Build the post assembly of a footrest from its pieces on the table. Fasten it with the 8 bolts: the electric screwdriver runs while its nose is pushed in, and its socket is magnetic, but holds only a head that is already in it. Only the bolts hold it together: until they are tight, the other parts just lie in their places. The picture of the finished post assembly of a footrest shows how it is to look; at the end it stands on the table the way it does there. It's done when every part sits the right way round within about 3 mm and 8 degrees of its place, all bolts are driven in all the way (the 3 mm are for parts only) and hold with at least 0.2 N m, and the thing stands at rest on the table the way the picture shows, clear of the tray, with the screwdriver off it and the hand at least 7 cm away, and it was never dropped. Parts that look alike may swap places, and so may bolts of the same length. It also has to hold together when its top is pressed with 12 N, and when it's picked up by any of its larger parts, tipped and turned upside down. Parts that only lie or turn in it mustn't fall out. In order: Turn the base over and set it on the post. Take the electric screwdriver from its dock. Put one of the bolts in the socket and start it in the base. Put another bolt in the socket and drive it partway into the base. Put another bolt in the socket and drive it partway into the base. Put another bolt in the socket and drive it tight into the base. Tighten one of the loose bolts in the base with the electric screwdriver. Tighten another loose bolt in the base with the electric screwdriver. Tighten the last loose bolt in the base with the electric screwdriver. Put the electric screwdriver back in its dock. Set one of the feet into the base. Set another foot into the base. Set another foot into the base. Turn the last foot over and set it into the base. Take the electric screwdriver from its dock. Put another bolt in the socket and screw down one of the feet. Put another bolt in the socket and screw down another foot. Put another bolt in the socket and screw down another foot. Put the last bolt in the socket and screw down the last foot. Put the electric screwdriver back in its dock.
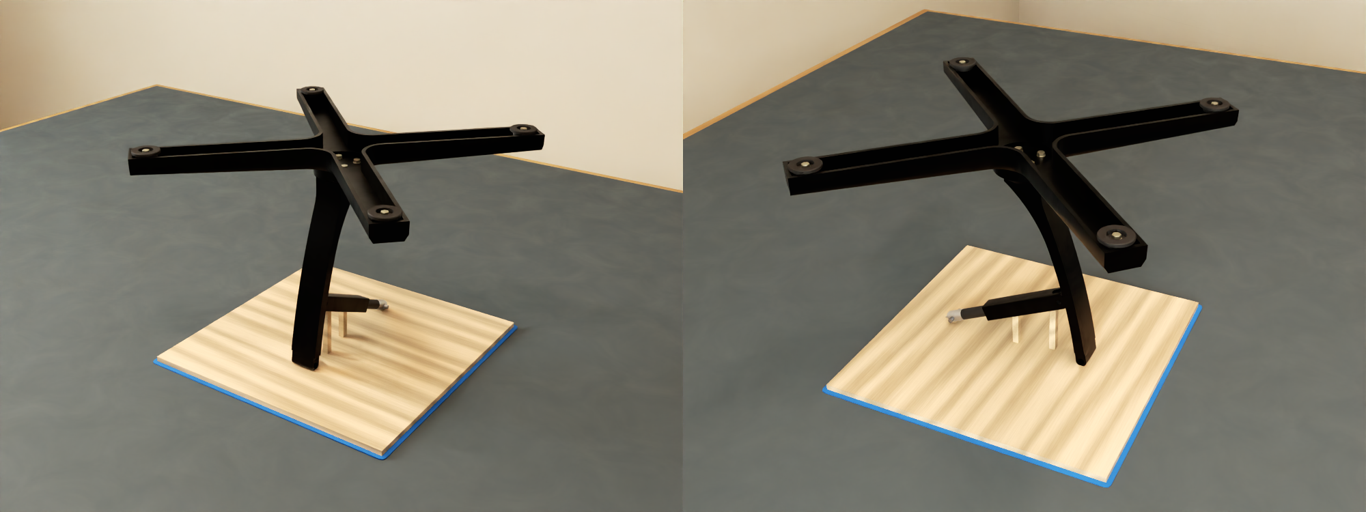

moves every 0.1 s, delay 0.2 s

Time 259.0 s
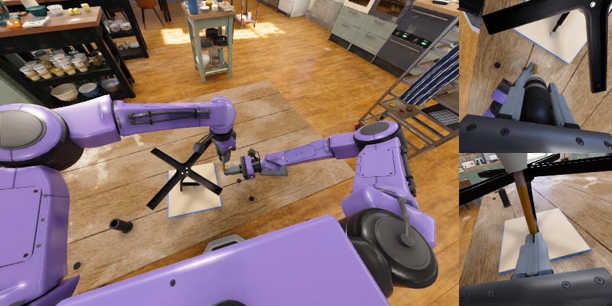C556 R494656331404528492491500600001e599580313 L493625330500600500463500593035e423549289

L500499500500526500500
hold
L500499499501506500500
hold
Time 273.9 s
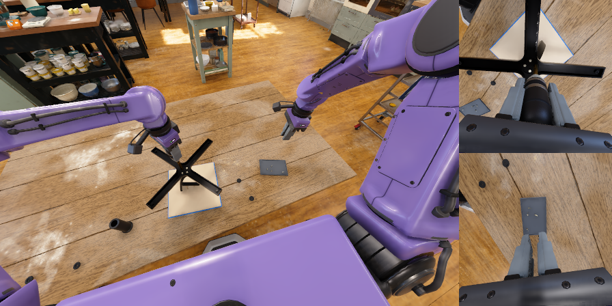C556 R561621357496600500491500600013e558511294 L451614326500600501424499564035e393540268

hold
R501499501
hold
hold
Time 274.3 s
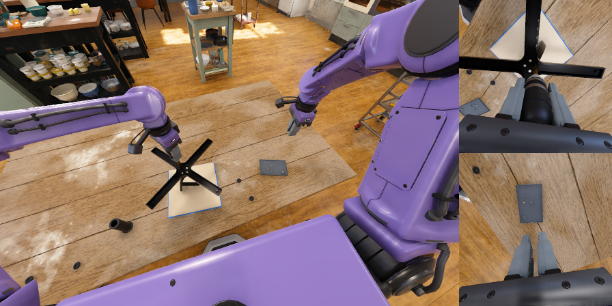C556 R563619358501600501491499600013e556511293 L451614326500600501423499564034e392540268

hold
hold
hold
hold
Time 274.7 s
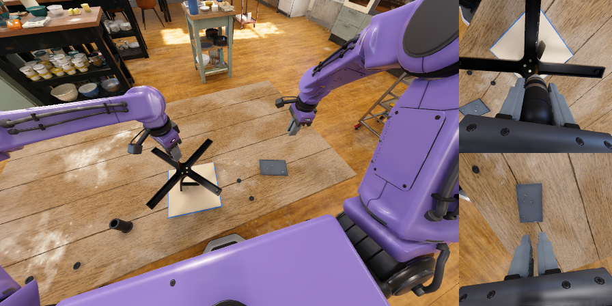C556 R563619358501600501491499600013e556511293 L451614326500600501424499564034e392540268

hold
hold
hold
hold
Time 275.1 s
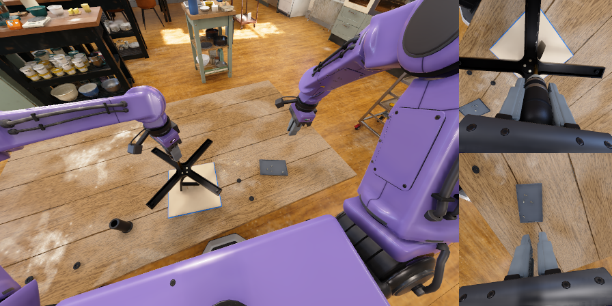C556 R563619358501600501491499600013e556511293 L451614326500600501424499564034e392540268

hold
hold
L500500500
L500495500
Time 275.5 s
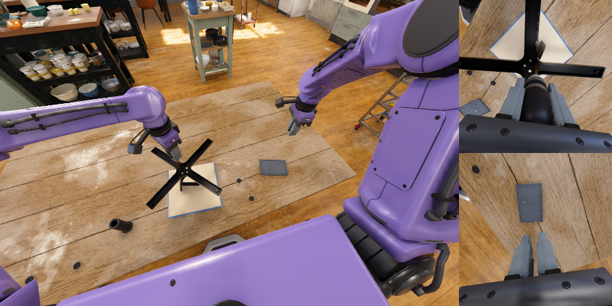C556 R563619358501600501491499600013e556511293 L451614326500600501424499564034e392540268

L500492500
L500491500
L501490497
L502492492
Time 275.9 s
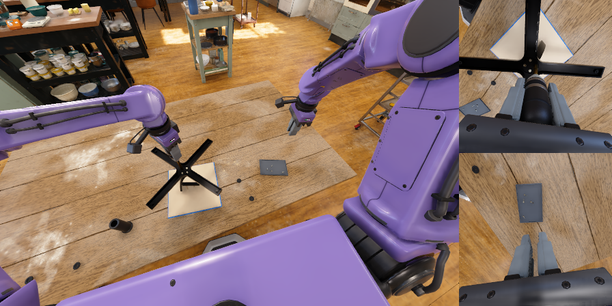C556 R563619358501600501491499600013e556510293 L451613325500600500424500564034e393539267

L503496488
L503499487
L502500489
L501500492
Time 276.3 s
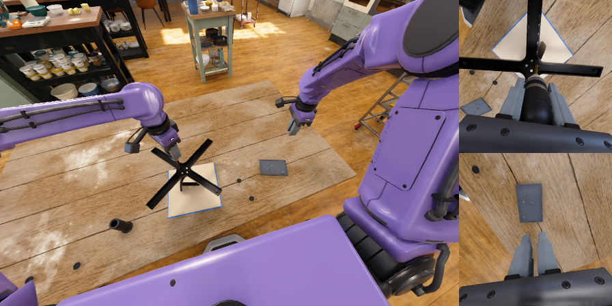C556 R563619358501600501491499600013e556510293 L451611323500600501424499565034e392537266

hold
hold
hold
hold
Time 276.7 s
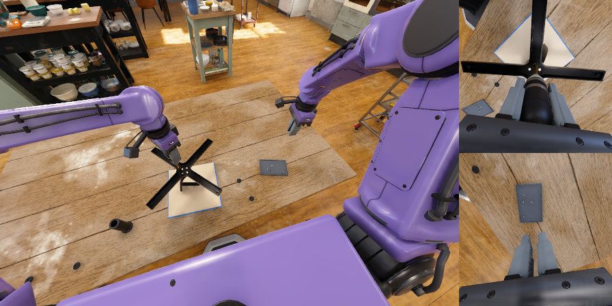C556 R563619358501600501491499600013e556510293 L451611321500600501424499564034e392537265

L500500499
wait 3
L500500500
L500502500e499504502
L500503500
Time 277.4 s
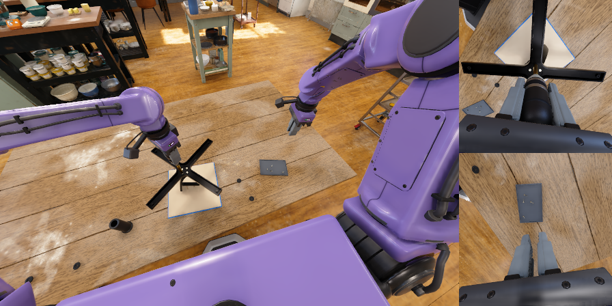C556 R563619358501600501491499600013e556510293 L451612321500600501424499565034e392537265

L500504500
L500504500
L500504500
hold
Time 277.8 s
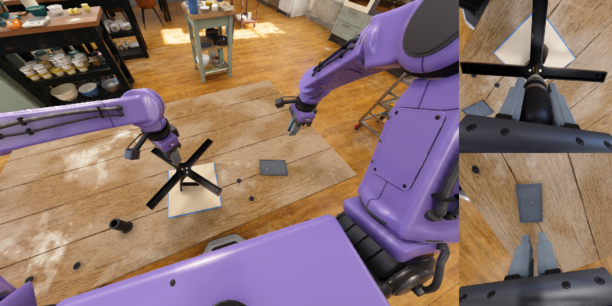C556 R563619358501600501491499600013e556510293 L451613321500600501424500565034e391538265

L500503500
hold
L500504500
hold
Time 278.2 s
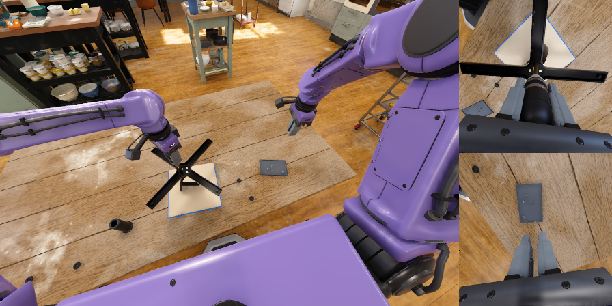C556 R563619358501600501491499600013e556511293 L451613321500600501424499565034e391538266

L500504500
L500504500
L500505500
hold
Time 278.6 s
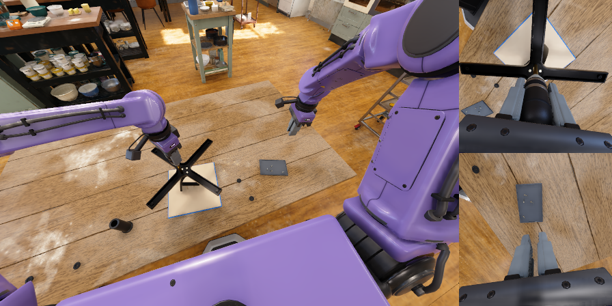C556 R563619358501600501491499600013e556511293 L451614321500600501424499564034e391538266

hold
hold
hold
hold
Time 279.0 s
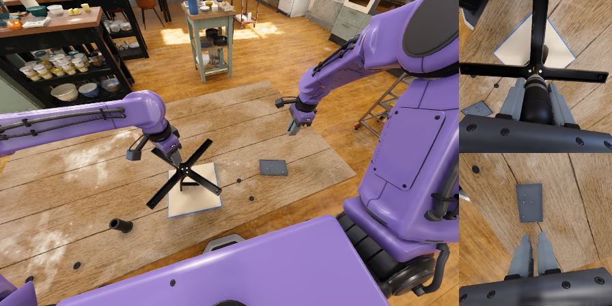C556 R563619358501600501491499600013e556511293 L452614321500600501424499564034e391539266

hold
hold
hold
hold
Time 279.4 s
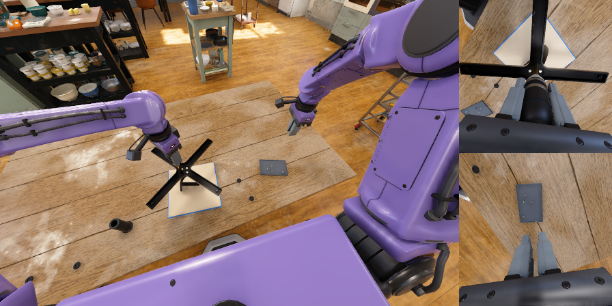C556 R563619358501600501491499600013e556511293 L452614321500600501424499564034e391539266

hold
hold
hold
hold
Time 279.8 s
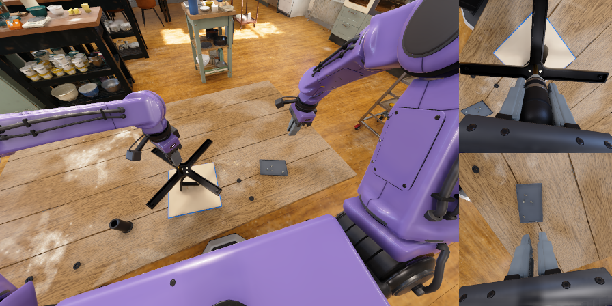C556 R563619358501600501491499600013e556511293 L452614321500600501424499564034e391539266

hold
hold
hold
L500503500
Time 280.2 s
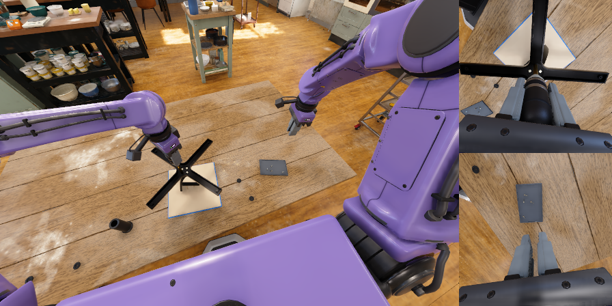C556 R563619358501600501491499600013e556511293 L452614321500600501423499564034e391539266

hold
hold
hold
hold
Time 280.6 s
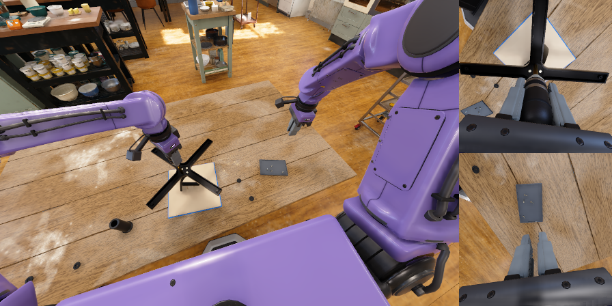C556 R563619358501600501491499600013e556511293 L452614321500600501424499564034e391539266

hold
hold
hold
hold
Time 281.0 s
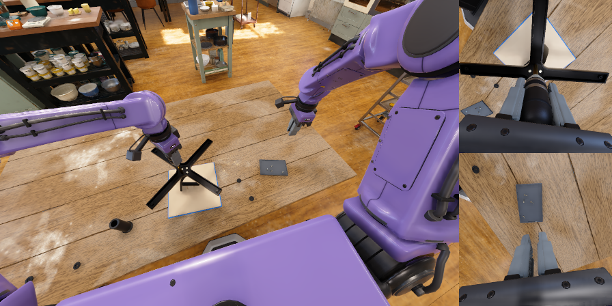C556 R563619358501600501491499600013e556511293 L452614321500600501424499564034e391539266

hold
L500502500
L500497500
L500493500
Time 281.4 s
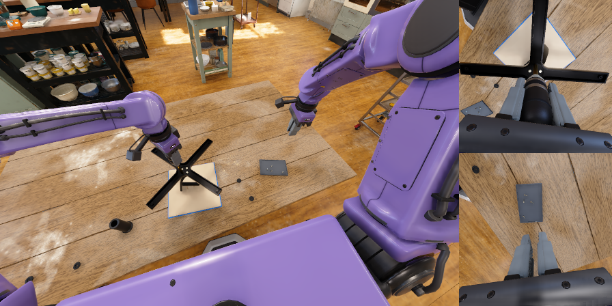C556 R563619358501600501491499600013e556511293 L452614321500600501424499564034e391539266

L499490500
L501489500
L504489500
L509494500
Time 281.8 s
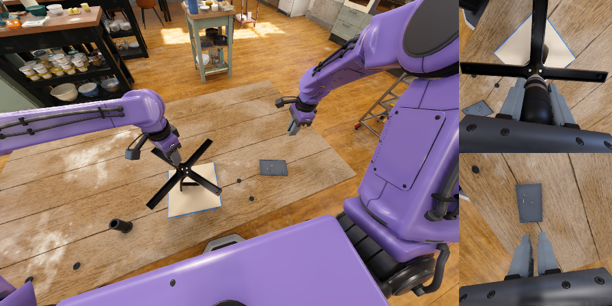C556 R563619358501600501491499600013e557510293 L452612321500600500424500564034e391537265

L512497502
L513500503
L510501502e506502507
L507501501
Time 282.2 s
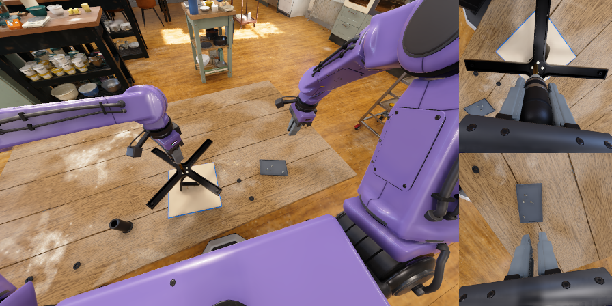C556 R563619358501600501491499600013e556510293 L455611321500600500424499565034e394536266

hold
hold
hold
hold
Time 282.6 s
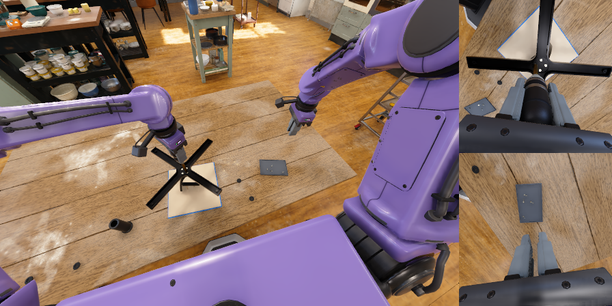C556 R563619358501600501491499600013e556510293 L456611322500600501424499564034e395537268

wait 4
L500501500
L500502500
L500504499
L500504499
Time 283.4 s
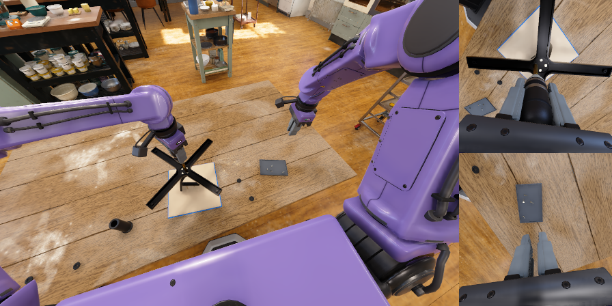C556 R563619358501600501491499600013e556510293 L456612322500600501424499565034e395537268

L500504499
L500503500
L500504500
hold
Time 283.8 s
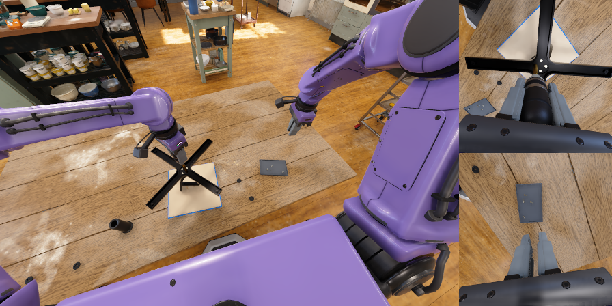C556 R563619358501600501491499600013e556511293 L456613322500600501424499564034e394537268

L500504500
L500504500
L500504500
L499504500
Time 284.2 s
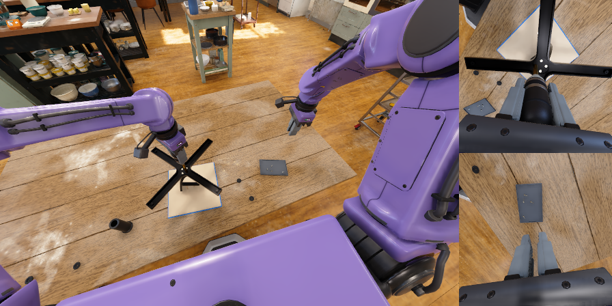C556 R563619358501600501491499600013e556510293 L456613322500600501424499564034e395537268

L499504500
L499504500
L499505500
hold
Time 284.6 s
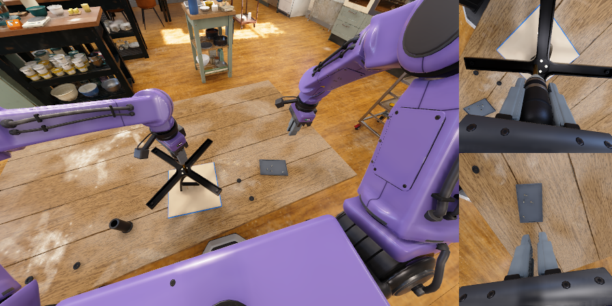C556 R563619358501600501491499600013e556510293 L456614322500600501424499565034e394538268

hold
hold
hold
hold
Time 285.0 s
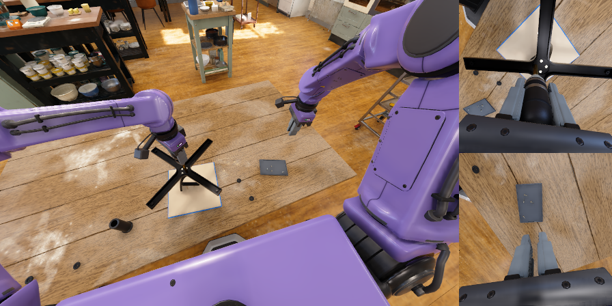C556 R563619358501600501491499600013e556511293 L456614322500600501424499565034e394538269

hold
hold
hold
hold
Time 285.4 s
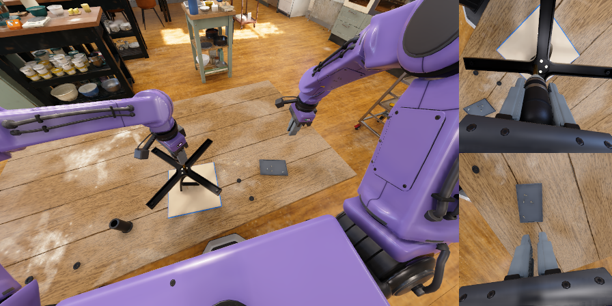C556 R563619358501600501491499600013e556510293 L456614322500600501424499565034e394538269

hold
hold
hold
hold
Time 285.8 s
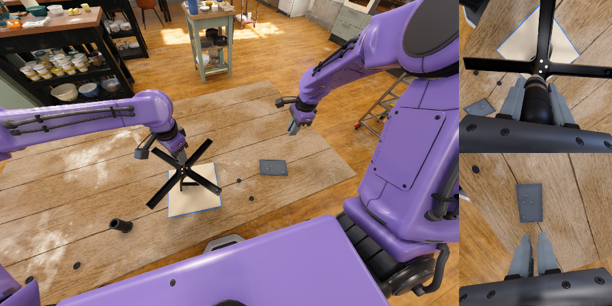C556 R563619358501600501491499600013e556510293 L456614322500600501424499565034e394538269

hold
hold
hold
hold
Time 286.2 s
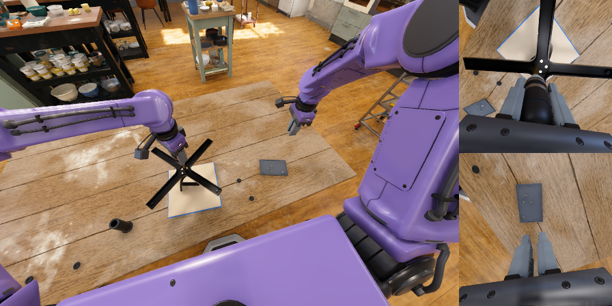C556 R563619358501600501491499600013e556510293 L456614322500600501423499564034e394538269

hold
hold
hold
hold
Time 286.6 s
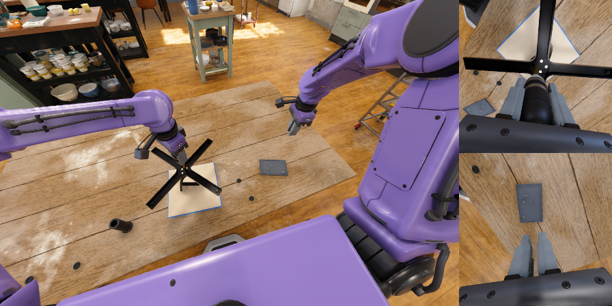C556 R563619358501600501491499600013e556510293 L456614322500600501424499564034e394538269

hold
hold
hold
hold
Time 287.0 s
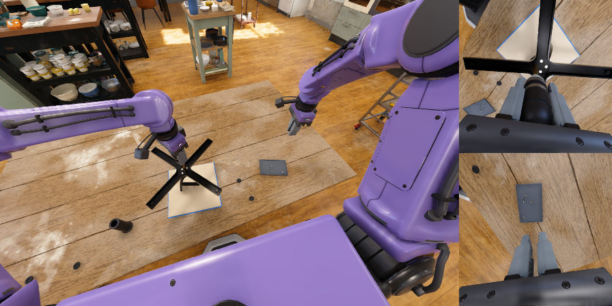C556 R563619358501600501491499600013e556510293 L456614322500600501424499564034e394538269

L499500500
L499496500
L499492500
L499490499
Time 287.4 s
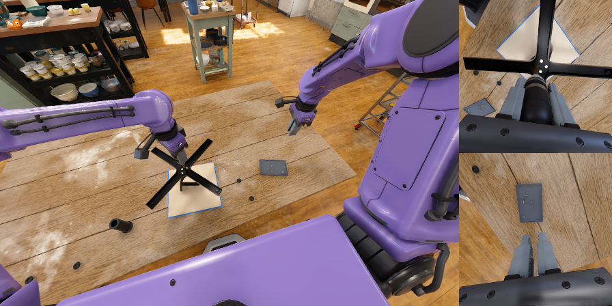C556 R563619358501600501491499600013e556510293 L456614322500600501424500564034e394538268

L499488501
L499491504
L499495509
L498498513
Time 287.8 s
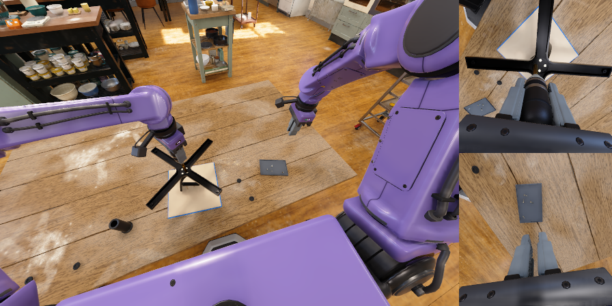C556 R563619358501600501491499600013e556510293 L456611323500600501424499564034e395536268

L497500513e502505507
L498501510
hold
L499499502
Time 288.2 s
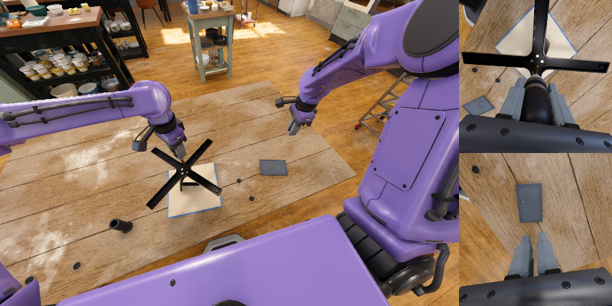C556 R563619358501600501491499600013e556511293 L455611326500600500424500565034e396538269

L500499500
hold
hold
hold
hold
